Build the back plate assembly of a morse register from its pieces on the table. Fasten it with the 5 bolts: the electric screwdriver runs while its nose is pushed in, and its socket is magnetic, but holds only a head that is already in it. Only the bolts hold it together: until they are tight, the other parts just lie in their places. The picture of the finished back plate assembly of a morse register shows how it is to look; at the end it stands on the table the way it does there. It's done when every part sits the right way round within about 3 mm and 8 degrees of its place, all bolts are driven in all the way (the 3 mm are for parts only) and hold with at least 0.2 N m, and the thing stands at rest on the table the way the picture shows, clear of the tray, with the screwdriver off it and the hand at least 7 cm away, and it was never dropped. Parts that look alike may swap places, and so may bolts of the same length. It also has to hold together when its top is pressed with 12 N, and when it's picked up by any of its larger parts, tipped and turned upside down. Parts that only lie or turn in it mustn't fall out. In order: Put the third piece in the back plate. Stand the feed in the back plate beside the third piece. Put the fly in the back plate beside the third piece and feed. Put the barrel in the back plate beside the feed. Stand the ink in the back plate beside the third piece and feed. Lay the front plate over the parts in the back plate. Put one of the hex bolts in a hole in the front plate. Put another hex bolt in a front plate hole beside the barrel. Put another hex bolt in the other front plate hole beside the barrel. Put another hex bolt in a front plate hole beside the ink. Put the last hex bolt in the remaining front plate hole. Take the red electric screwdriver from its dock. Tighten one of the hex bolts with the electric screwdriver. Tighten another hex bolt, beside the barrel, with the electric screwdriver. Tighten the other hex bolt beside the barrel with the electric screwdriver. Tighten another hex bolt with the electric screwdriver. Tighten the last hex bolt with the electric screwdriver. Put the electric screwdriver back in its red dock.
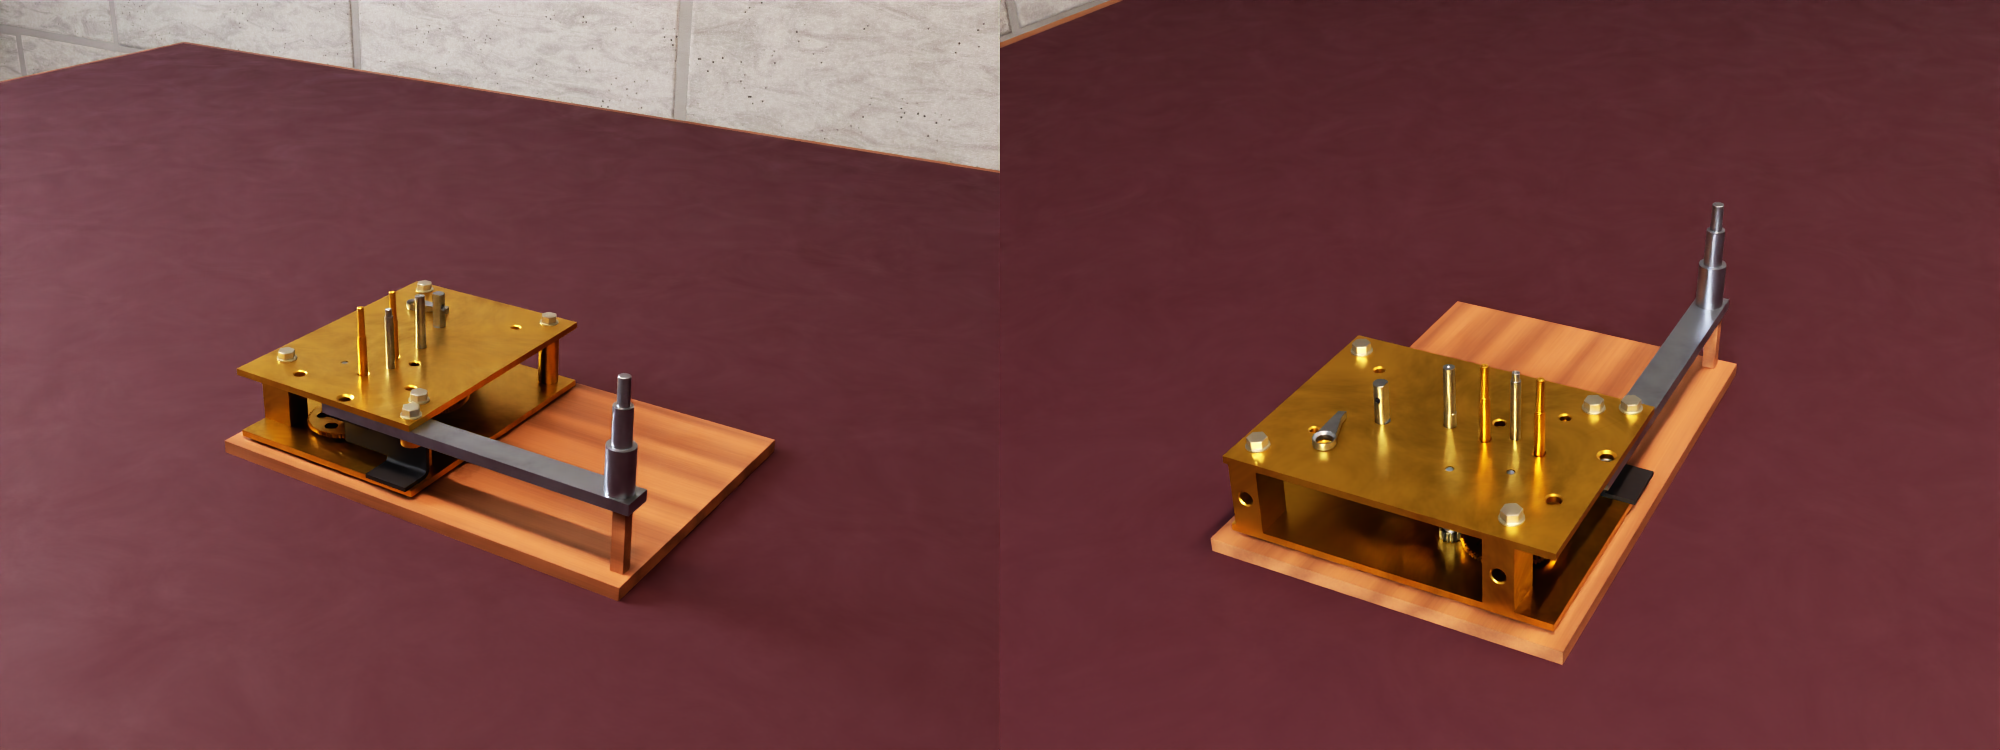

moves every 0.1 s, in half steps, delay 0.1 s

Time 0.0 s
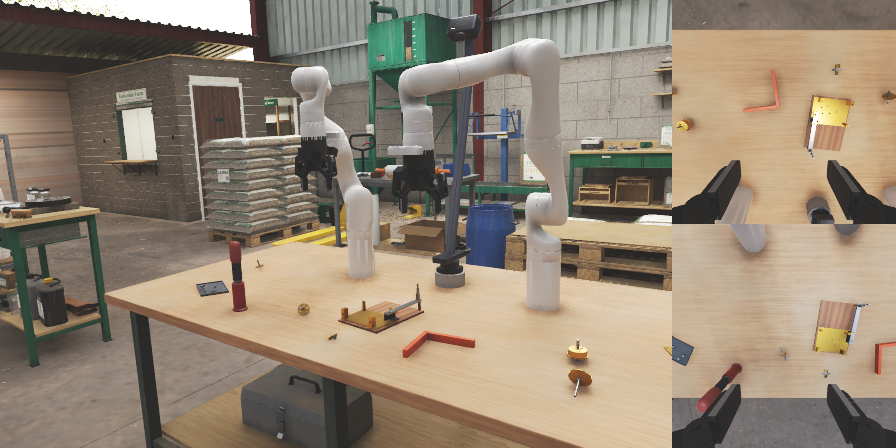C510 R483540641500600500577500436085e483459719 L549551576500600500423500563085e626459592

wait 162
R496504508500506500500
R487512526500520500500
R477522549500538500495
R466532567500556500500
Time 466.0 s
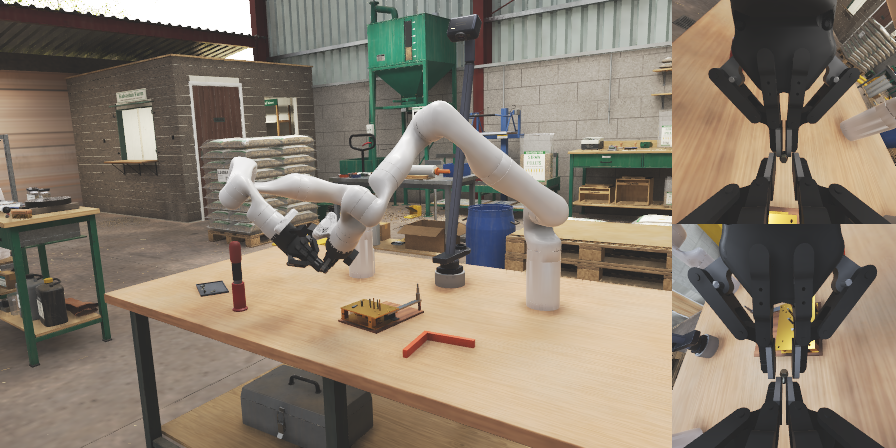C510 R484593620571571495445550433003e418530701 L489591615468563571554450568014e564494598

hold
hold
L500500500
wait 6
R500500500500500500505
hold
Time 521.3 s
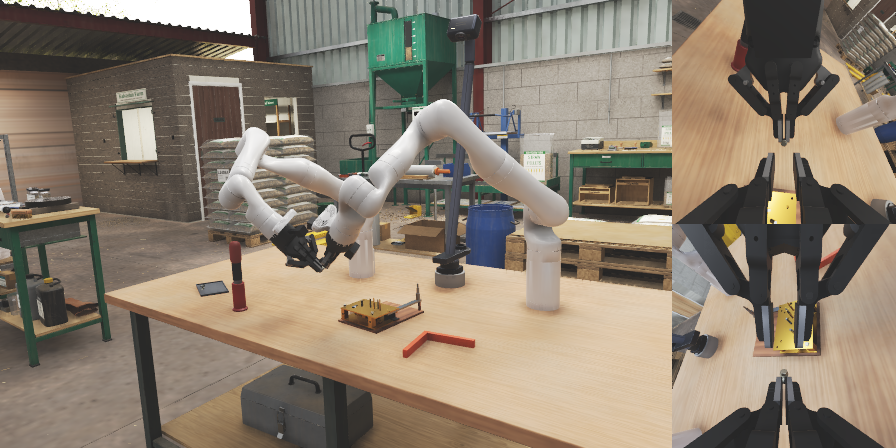C510 R483593619571570495445550433003e430506696 L490586608471564571555450567020e565494594

L495520522500498500497
L493526526
L491522525
L494516518500498500500
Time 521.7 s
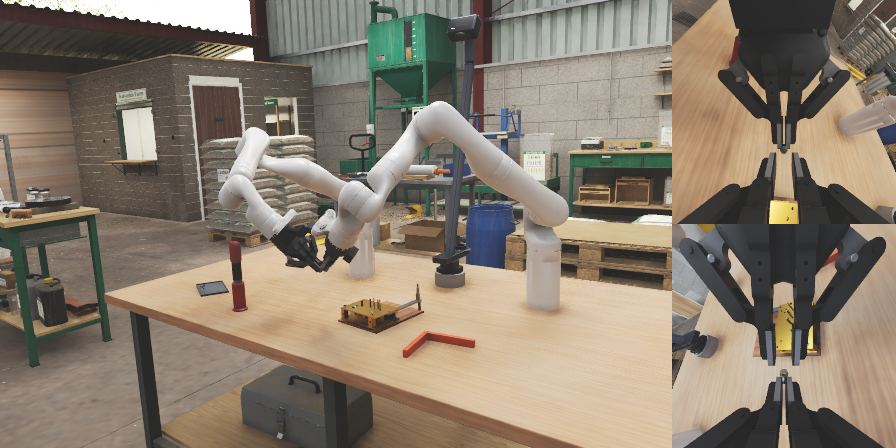C510 R483593619571570495445550433003e430506696 L489590613471564571554450567017e563496597

L495510509
hold
hold
L500500500498500501483
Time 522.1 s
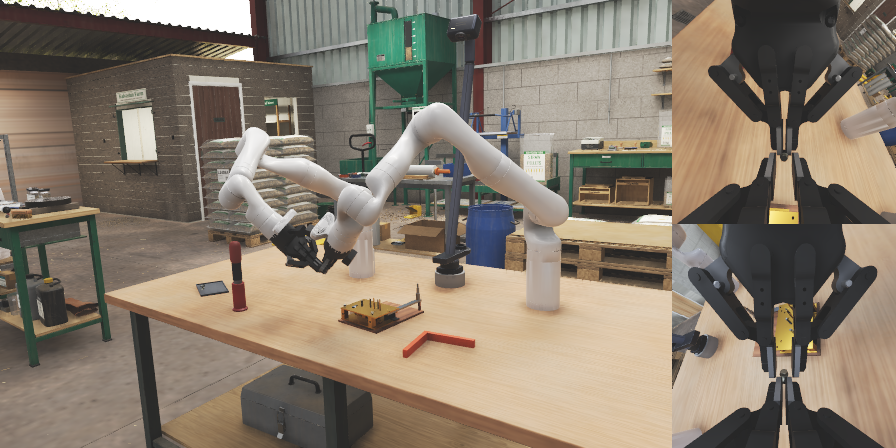C510 R483593619571570495445550433003e430506696 L488592614470564571554450568017e562496598

hold
L500498500500500500500
hold
hold
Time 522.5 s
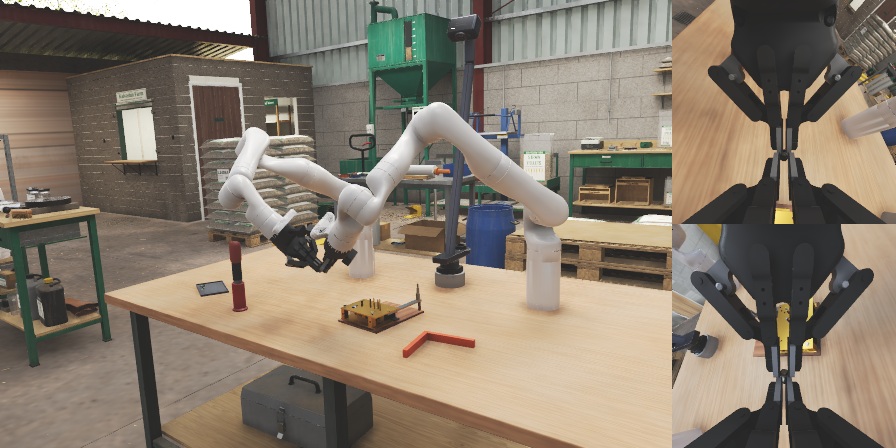C510 R483593619571570495445550433003e430506696 L488591614470564571554450568008e563496598

hold
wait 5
R500500500500500500514
R500500500500500500505
hold
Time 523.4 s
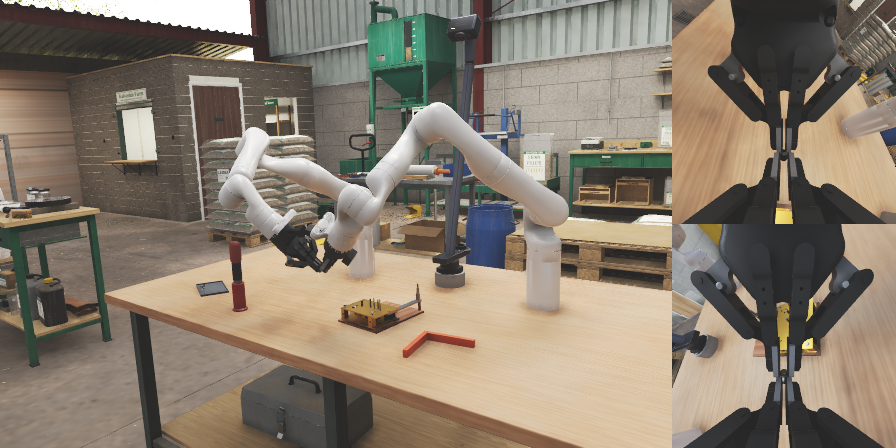C510 R483593619571571495445550433003e430506696 L488591614470564571554450568007e563496598

hold
hold
hold
R498498501
R484482500
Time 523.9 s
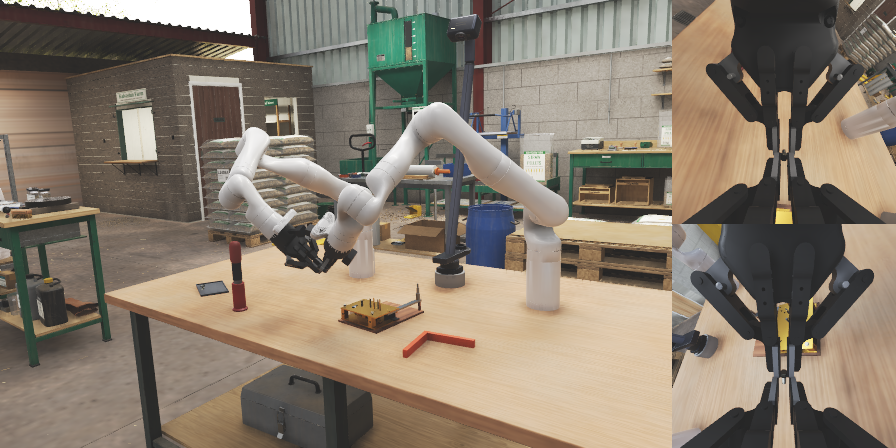C510 R483593619571571495445550433011e430506696 L488591614470564571554450568007e563496598

R468466502
R472472499
R490490500
hold
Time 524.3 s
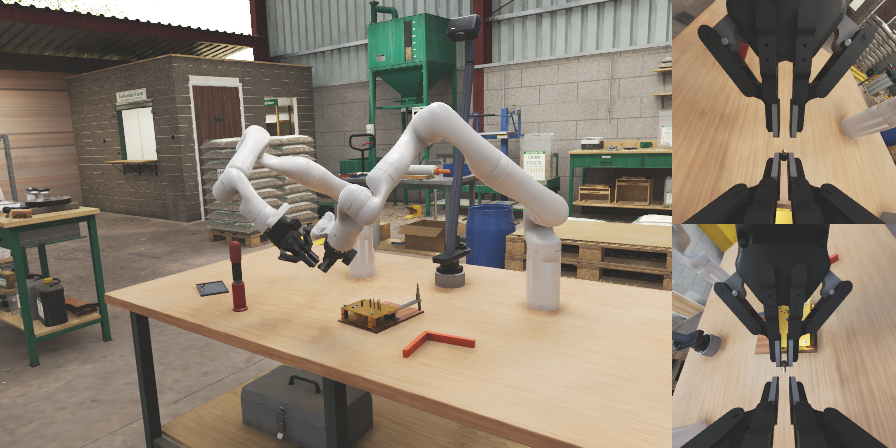C510 R478588619571571495445550433011e430505697 L488591614470564571554450568007e563496598

hold
hold
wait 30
R498500501
R487492510500498503500 L510506503492506499500
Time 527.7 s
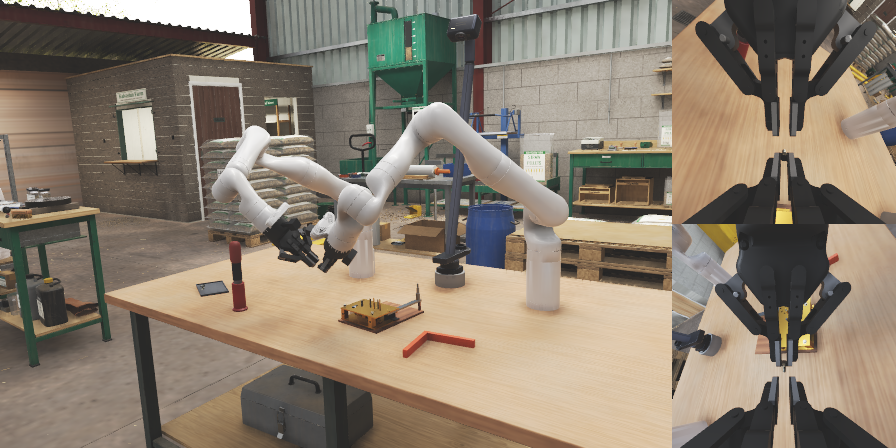C510 R478588619571571495445550433011e430505697 L488591614470564571554450568007e563496598

R470480521498496507500 L524512504478514497500
R452462536493494511500 L539518510463526496500
R439454548493492513500 L553524512452532494500
R426452561494490515500 L561530513445536492500
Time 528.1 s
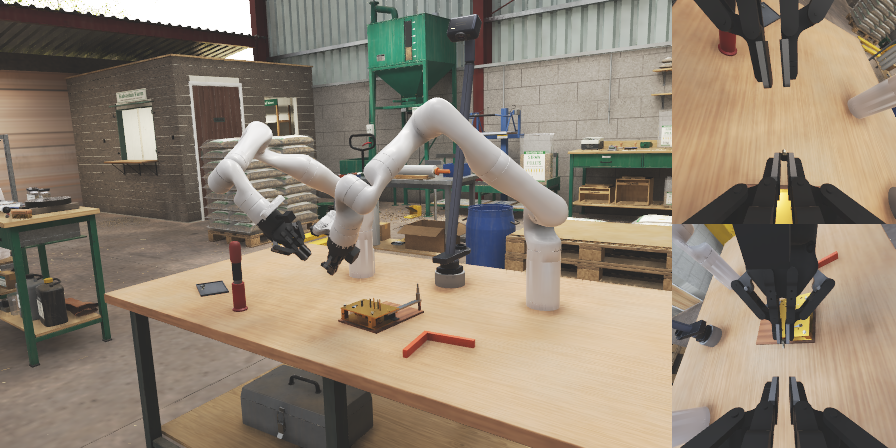C510 R469581626566575495445544429011e432499704 L495595616482579558564464568007e564491608

R421456567494488515503 L563530512443538492500
R416468574494486515503 L560530511443540492500
R416482574495486517503e502488552 L560532511443538492500
R416492571495486517496 L553534509447534494500
